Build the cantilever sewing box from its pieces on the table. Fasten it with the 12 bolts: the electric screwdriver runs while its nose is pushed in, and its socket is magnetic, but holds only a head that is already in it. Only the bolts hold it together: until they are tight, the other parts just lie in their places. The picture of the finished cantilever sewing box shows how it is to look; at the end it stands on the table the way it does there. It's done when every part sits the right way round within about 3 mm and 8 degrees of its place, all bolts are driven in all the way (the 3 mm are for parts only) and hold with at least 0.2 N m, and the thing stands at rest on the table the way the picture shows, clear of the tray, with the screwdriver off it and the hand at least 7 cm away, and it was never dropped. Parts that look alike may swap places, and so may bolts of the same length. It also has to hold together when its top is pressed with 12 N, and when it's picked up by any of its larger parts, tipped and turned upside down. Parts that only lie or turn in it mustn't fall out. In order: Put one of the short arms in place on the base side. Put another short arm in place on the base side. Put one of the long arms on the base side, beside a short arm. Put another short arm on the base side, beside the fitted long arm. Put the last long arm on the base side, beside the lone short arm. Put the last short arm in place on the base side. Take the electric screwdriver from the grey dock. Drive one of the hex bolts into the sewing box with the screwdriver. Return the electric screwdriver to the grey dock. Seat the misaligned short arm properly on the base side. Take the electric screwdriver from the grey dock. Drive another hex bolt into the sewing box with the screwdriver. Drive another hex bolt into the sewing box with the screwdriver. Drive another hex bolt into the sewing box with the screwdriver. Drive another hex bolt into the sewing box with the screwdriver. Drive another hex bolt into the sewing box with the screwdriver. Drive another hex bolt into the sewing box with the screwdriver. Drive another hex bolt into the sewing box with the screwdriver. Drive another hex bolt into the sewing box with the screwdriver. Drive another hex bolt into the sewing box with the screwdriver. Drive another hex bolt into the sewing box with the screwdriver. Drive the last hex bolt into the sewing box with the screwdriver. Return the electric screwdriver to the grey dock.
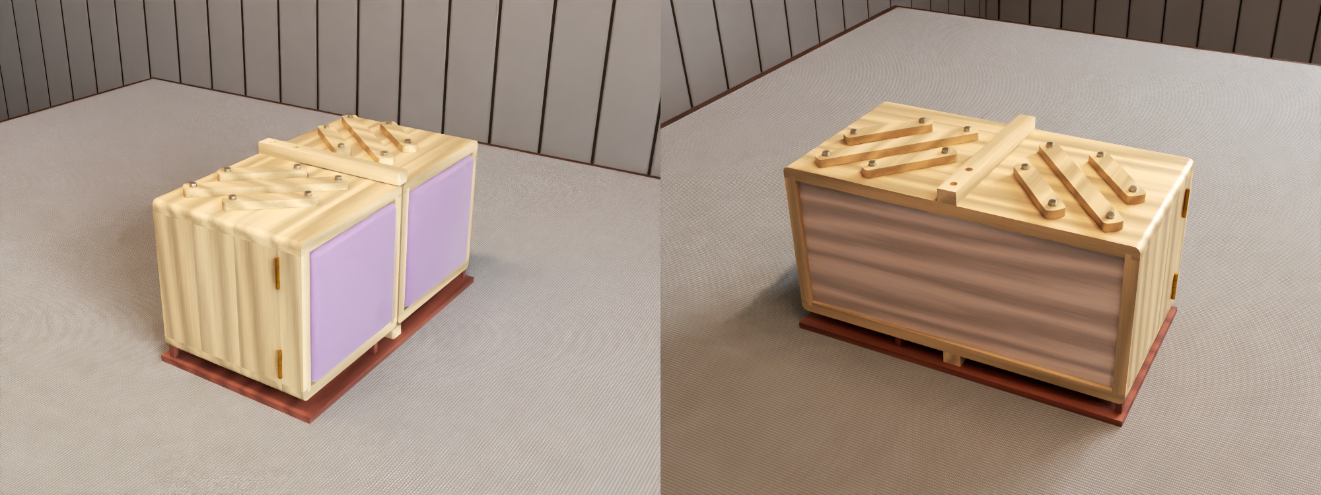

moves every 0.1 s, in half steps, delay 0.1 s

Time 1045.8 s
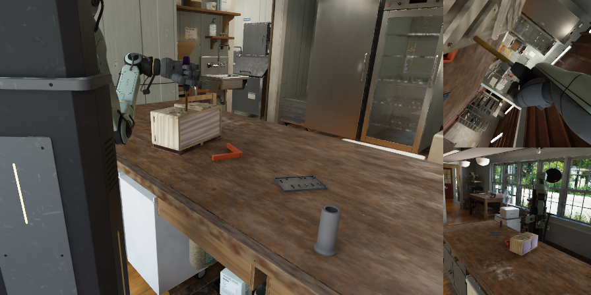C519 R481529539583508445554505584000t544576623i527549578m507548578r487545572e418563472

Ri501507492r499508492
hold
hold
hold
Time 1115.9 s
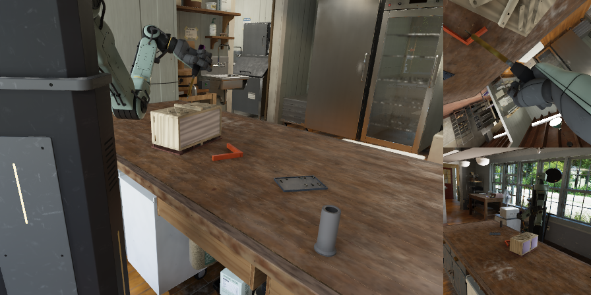C519 R491513552587500451541554574000t544576623i527549578m507548578r487545571e425547494

R428488502529508483500
R429496500529508483500i501507492
R429506500530506486500
R432516500532504487500
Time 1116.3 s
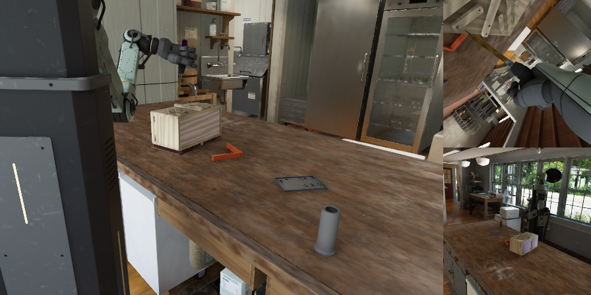C519 R475511552585501447551529581000t544576623i528549578m507548578r487545571e416550492

R434524499530504486500m501508494
R449534499524504489500
R465536499516502493500i500507492
R484530499508502498500
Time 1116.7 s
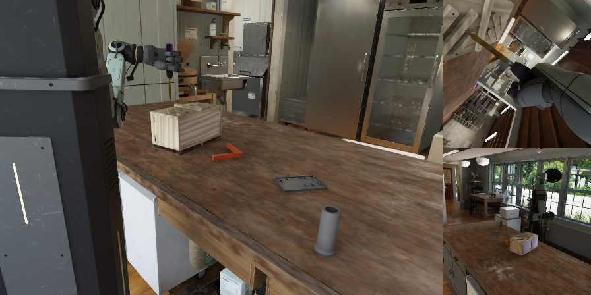C519 R462517552584504446554507584000t544576623i527549578m508548578r487545571e409554486

R497522501m500507493
R502512501
hold
hold
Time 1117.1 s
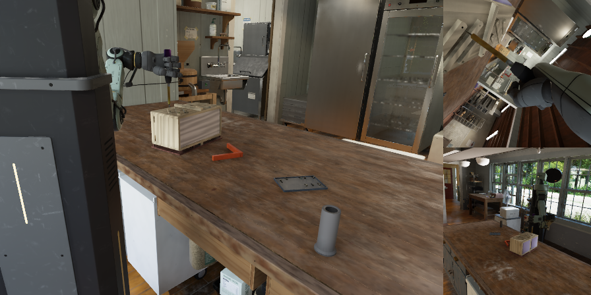C519 R460522552583504445555505584000t544576623i527549578m507548578r487545571e408555484

hold
Rm499507493
R501498498502500501500
hold
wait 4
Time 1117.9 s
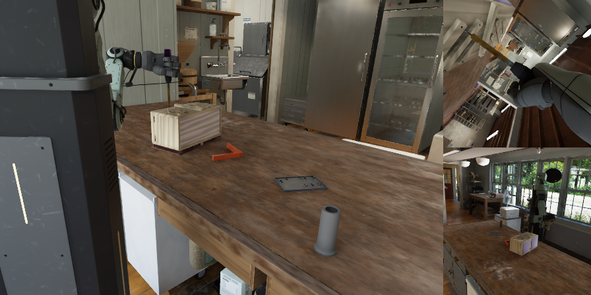C519 R461522552583504445555505584000t544576623i527549578m507548578r487545571e408555484

Ri501507492
Rm500507493
hold
hold
hold
Rm501507493
hold
hold
Rr499508495
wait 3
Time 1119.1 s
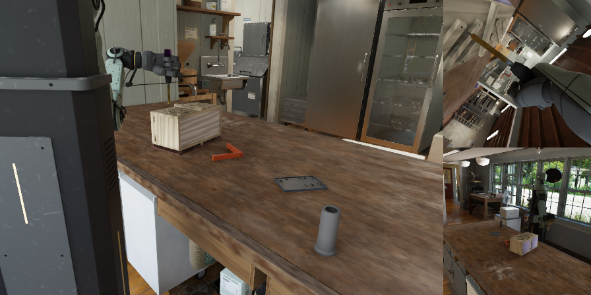C519 R461522552583504445555505584000t544576623i527549578m507548578r487545571e408555484

hold
Rm500508493
hold
hold
Rm499507493
hold
Rr500507494
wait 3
R497502501
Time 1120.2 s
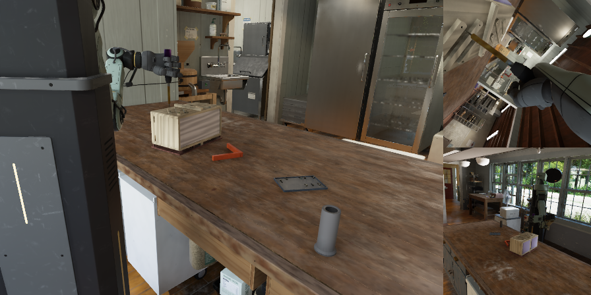C519 R461522552583504445555505584000t544576623i527549578m507548578r487545571e408555484

R497504501503500499500
Rm500508493
R500500500500500500500r499507494
hold
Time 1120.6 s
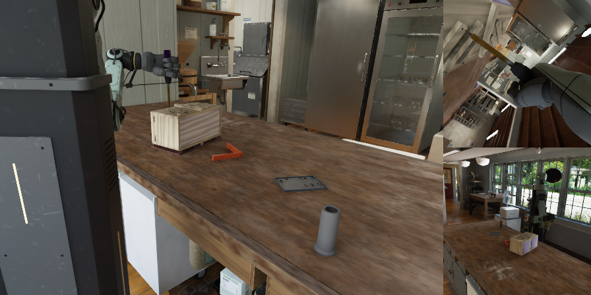C519 R460522552584504445555504584000t544576623i527549578m507548578r487545571e408556484

hold
hold
Rm501508494
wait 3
Rm500507493
R500500500
R500506500e499512502
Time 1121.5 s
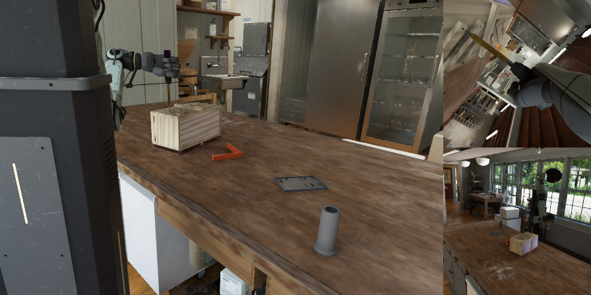C519 R460522552584503445555504584000t544576623i527549578m507548578r487545571e408556484

R500510500
R500506500
hold
hold
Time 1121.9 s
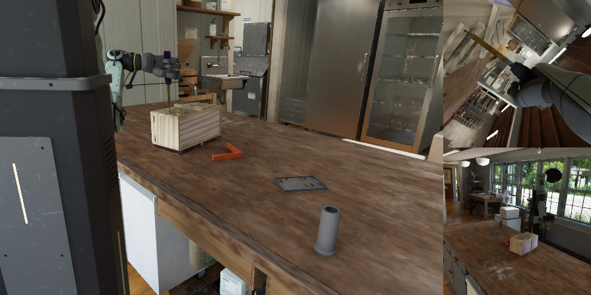C519 R460523552584504445555504584000t544576623i527549578m507548578r487545571e408557484

Rm499507493
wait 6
Rm500507493
hold
hold
hold
Rm501507493
hold
hold
hold
hold
Rr499508495
R500502500
R500494500
R499486502e499490497
R500486500
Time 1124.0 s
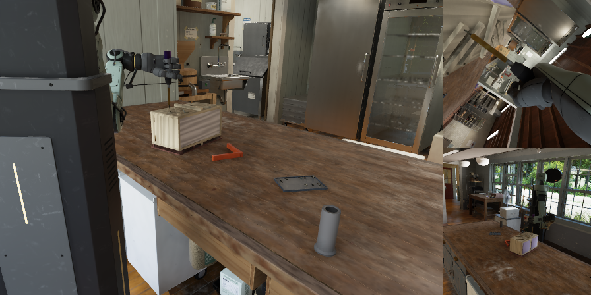C519 R460523552584504445555504584000t544576623i527549578m507548578r487545571e408557484

R499494497m500508494
hold
hold
Rm499507493
R500498500
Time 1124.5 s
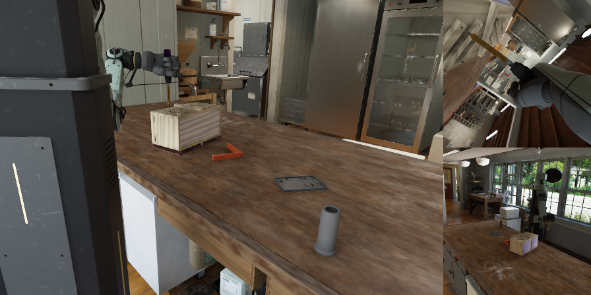C519 R460522552584503445555504584000t544576623i527549578m507549578r487545571e408556484

Rr500507494
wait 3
Rm500507493
hold
Rr499507494
hold
hold
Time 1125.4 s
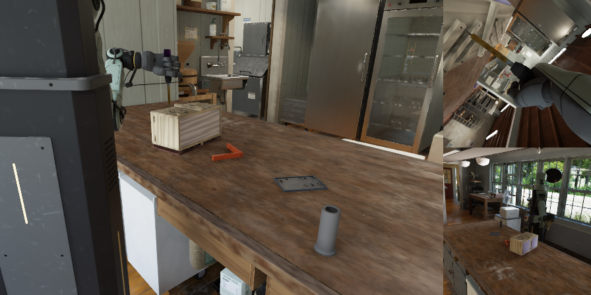C519 R460521552584503445555504584000t544576623i527549578m507548578r487545571e408556484

hold
hold
Rm501507493
hold
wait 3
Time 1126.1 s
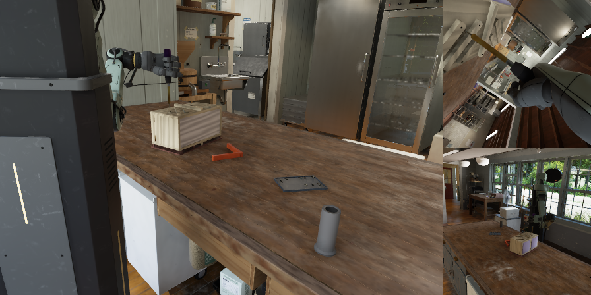C519 R460521552584503445555504584000t544576623i527549578m507548578r487545571e408556484

Ri501507492
R501500498
R499504497m500507493
hold
hold
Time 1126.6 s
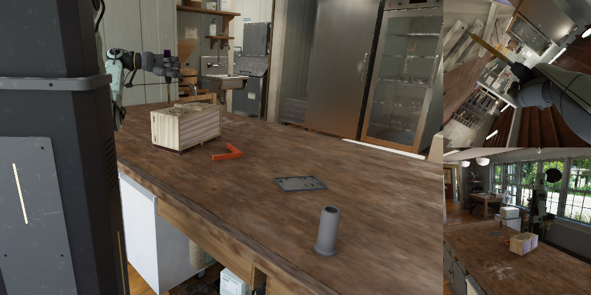C519 R460522552584503445555504584000t544576623i527549578m507548578r487545571e408556484

hold
Rm499507493
hold
hold
hold
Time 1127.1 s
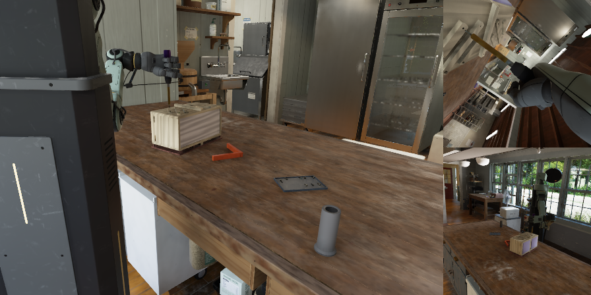C519 R460522552584503445555504584000t544576623i527549578m507548578r487545571e408556484

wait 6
Rm500508494
R500500500
hold
hold
R498500499
Rm501507493
hold
